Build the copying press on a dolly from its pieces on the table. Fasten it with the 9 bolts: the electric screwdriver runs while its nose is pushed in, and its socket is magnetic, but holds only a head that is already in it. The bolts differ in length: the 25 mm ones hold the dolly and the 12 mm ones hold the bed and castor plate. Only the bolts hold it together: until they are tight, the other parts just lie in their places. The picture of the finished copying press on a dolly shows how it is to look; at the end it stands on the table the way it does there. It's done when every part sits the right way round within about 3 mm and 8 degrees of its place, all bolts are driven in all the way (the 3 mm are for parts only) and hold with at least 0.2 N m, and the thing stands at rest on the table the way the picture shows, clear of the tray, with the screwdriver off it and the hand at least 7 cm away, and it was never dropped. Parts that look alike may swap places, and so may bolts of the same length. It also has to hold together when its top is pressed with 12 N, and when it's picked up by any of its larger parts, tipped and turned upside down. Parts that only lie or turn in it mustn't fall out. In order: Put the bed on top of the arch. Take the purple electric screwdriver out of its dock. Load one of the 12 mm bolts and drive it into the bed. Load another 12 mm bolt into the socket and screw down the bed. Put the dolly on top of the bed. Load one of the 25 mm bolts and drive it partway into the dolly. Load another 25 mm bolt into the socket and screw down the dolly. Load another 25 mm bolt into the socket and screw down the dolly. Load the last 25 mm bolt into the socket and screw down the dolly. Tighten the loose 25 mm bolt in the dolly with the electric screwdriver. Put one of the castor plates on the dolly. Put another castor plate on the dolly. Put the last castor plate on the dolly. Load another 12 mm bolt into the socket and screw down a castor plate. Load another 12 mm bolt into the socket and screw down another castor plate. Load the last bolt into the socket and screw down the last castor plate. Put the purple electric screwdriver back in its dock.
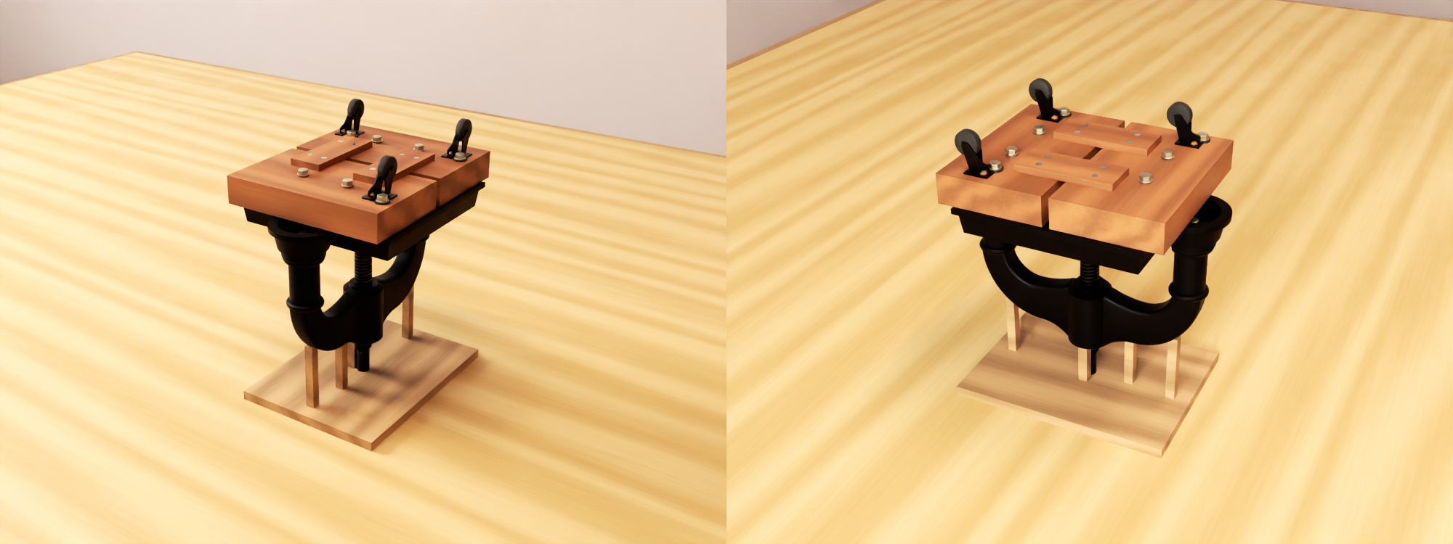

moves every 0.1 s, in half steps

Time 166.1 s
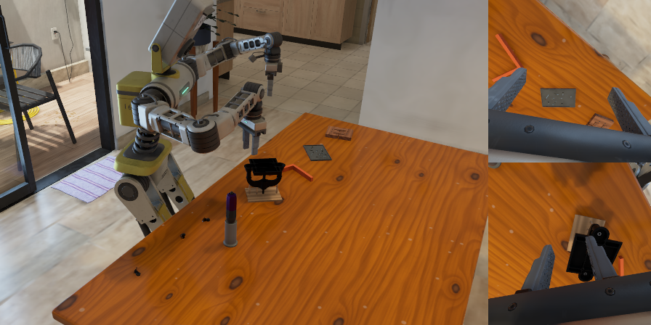C529 R518694627500600500443500582043e483651564 L537680744500600500506500600110e488650791

R507500515502496499500 L490502516500496500500 B479499579
R505500512 L489500512 B479498581
R502500509500498500500 L492498506500498500500 B479498582
R501500504500498500500 L494498505 B479498583
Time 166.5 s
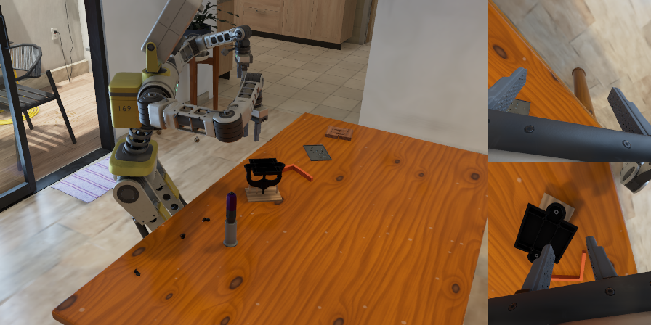C529 R518694653500600501424499565043e500651584 L506680771500600500480500598110e446650803

R501500504 L497500505500498500500 B479499583
L497500503 B479499582
R500500500 L502500499 B479498581
R501500494 L505500496 B480498578
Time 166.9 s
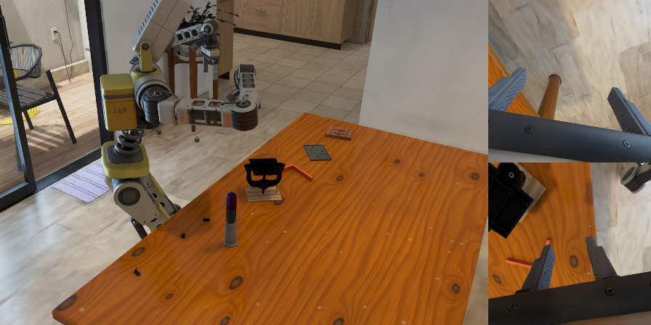C529 R511694677500600501410499543043e512651605 L470680788501600500456500590110e404650804

R501500492 L508500494501502502500 B481499575
R501500489500502500500 L512500495 B482499570
R501500489500504500500 L515500496500504500500 B483499566
R503500485500504500500 L516500492500504500500 B484499560
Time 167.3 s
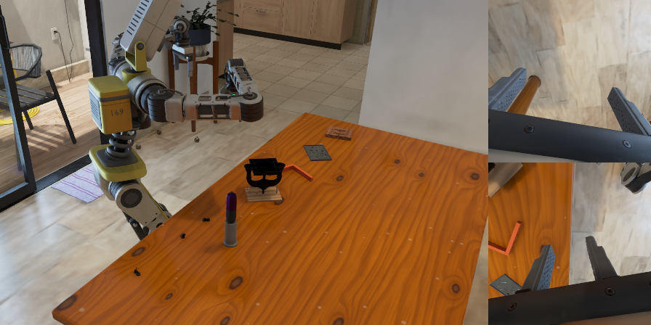C529 R501694693500600500403500524043e516651623 L439680794500600500439500579110e371650797

R504500483500504500500 L519500492500504500500 B486499554
R506500482500506500500 L523500494500506500500 B488500548
R508500481500506500500 L526500494500506500500 B490500541
R506500479500506500500 L527500496500506500500 B491500533
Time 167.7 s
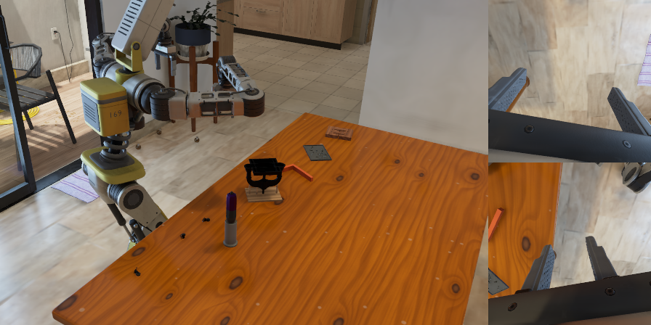C529 R494694701500600500401500513043e518652634 L420680794500600500430500572110e353650789

R508500478500506500500 L531500493500506500500 B493500525
R509500477500508500500 L533500493500508500500 B495500517
R509500477500508500500 L535500495500508500500 B498500509
R510502474500506500500 L532500495500506500500 B502500503
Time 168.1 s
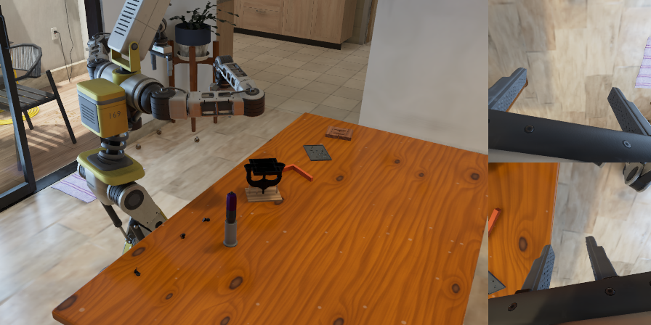C529 R492694700500600500401500513043e518652633 L418680792500600500430500572110e350649786

R508502478500506500500 L529500494500506500500 B510500500
R507500486 L520502496 B521500500
R505500496498502501500 L513502500 B533500500
R503502500 B543500500
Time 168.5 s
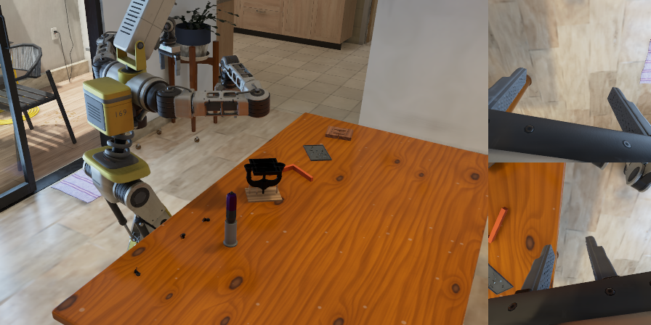C529 R499694702500600501401500516043e524652635 L428680797500600500432500574110e360649793

L503500503500502500500 B552500500
L501500502 B558500500
B563500500
B565500501
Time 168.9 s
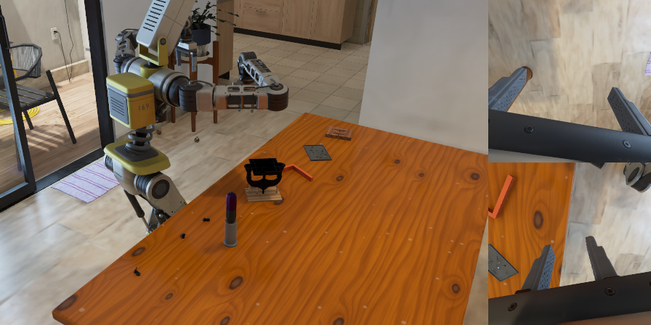C529 R517694718500600500401500516043e542652652 L447680814500600500433500574110e379649809

B566500501
B565500500
B562500500
B557500500
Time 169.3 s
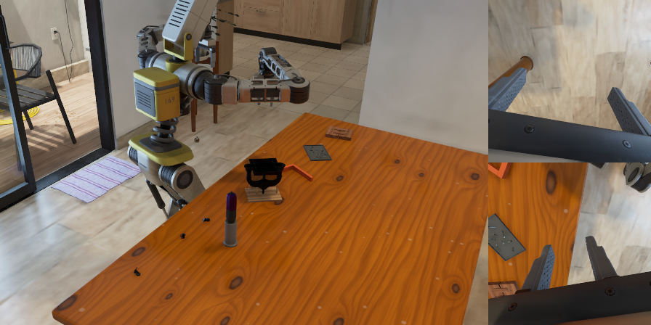C529 R538694738500600500401500516043e563652671 L468680833500600500433500574110e399649828

B550500500
B541500500
B531500500
R497498497 B520500500
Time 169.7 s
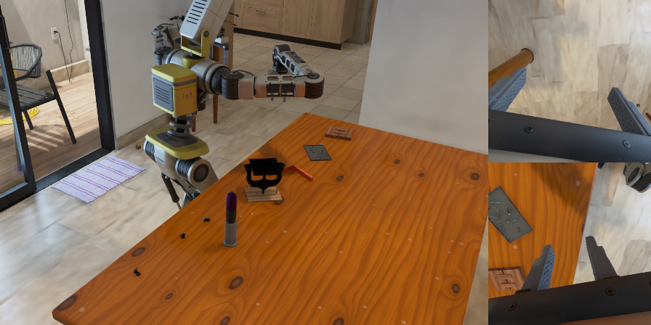C529 R552694751499600500401499516043e577652684 L481680846500600500433500574110e413649841

B509500500
R499498496 L500498497 B502500497
R501500492502502499500 L505498496 B500500491
R505500488500504500500 L517500496500504500500 B501500482
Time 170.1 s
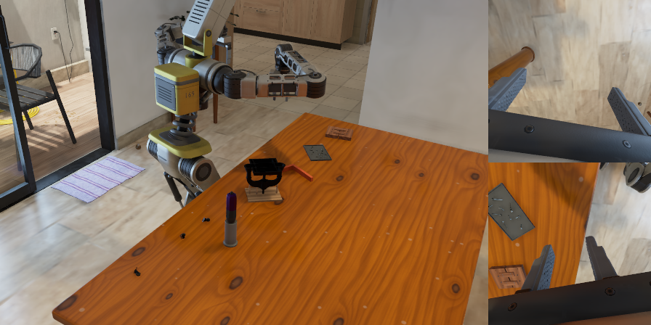C529 R554694750500600500402500518043e578652683 L485680846500600500434500575110e417648843

R508500481500506500500 L529502494500506500500 B503500474
R507500476500508500500 L532502492500506500500 B504500466
R505500475500508500500 L529500491500508500500 B505500459
R504500476500506500500 L528500490500508500500 B505500452
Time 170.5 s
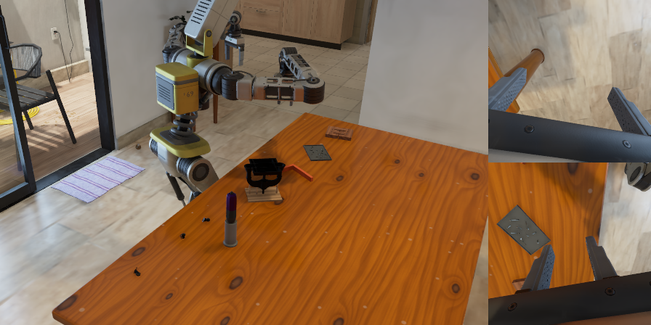C529 R558694737500600500405500532043e574653667 L504680842500600500446500584110e436648848

R503500479500506500500 L527500488500506500500 B505500446
R502500477500506500500 L525500487500506500500 B506499440
R501500479500506500500 L524500488500506500500e522490495 B506499435
R500502482501506502500 L521500488 B507500430
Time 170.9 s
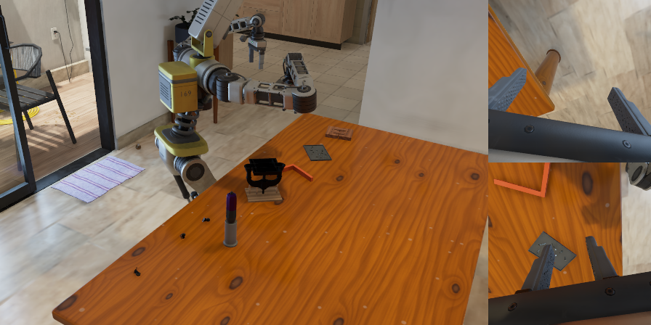C529 R562694715500600501415500552043e562653644 L532680830500600500466500594110e466647849

R499500483 L517498489502504499500 B507500425
R496500485498504501500 L514498489502506499500 B507499422
R497500487498504501500 L514500489 B507499420
R497500490500504500500 L510500490500502500500 B508500418
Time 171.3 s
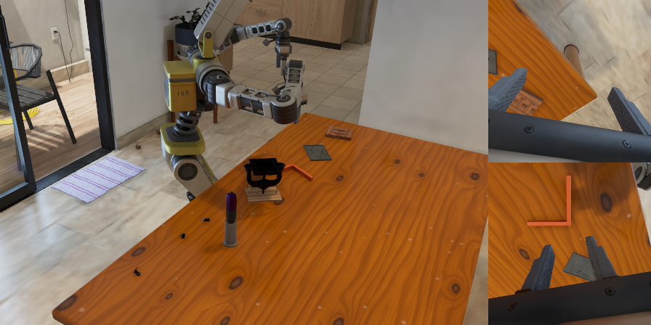C529 R559694690500600501432499573043e542653621 L561680808500600500492500600110e501646844

R498500494 L506500495500502500500 B508500417
R499500496 L505500496 B508499417
R499500496 L502500496 B508499417
B507499418
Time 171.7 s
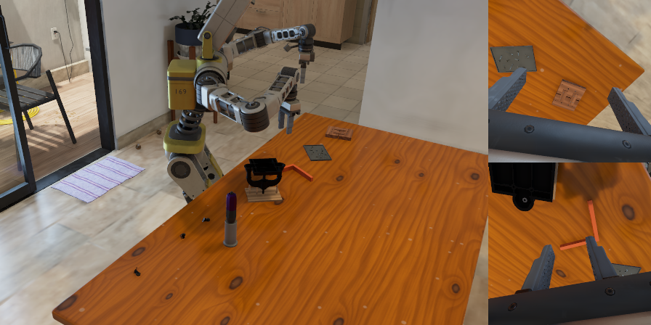C529 R550694666500600501453499588043e516654604 L583680780500600500518500598110e535646829

R500500503 L497500503 B507500421
R502500506 L495500507 B507500424
R506500508500498500500 L496500511500498500500 B507500428
R508500506500496500500 L497500513500496500500 B506499432
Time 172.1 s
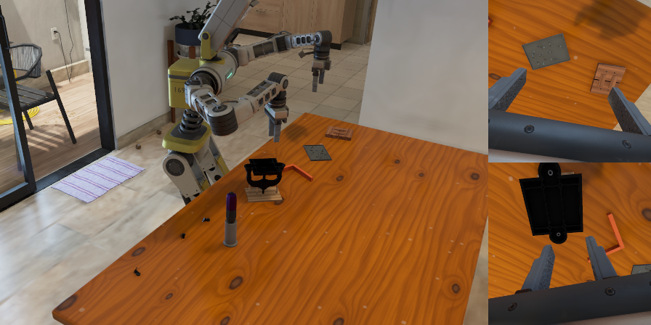C529 R539694649500600501474499597043e491654596 L595680753500600500539500592110e560646812

R508500506500496500500e511492504 L496498514500496500500 B506499437
R510500510500496500500 L496498517500496500500e491502515 B506500442
R513500513500496500500e519496505 L498502523500496500500 B505500449
R516500513498494501500 L499502527500494500500e489508522 B504500456
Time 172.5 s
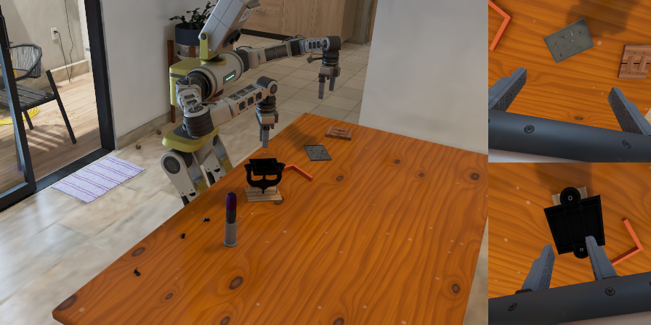C529 R529694639500600501488499599043e474653594 L601680733500600501552500585110e575646797

R517498512500494500500e522492505 L496498527499494498500 B503500463
R517502512500494500500 L497502528500494500500 B503500470
R520498512500494500500 L500498528498494501500 B502500478
R520502512500494500500 L497502531500492500500 B501500486
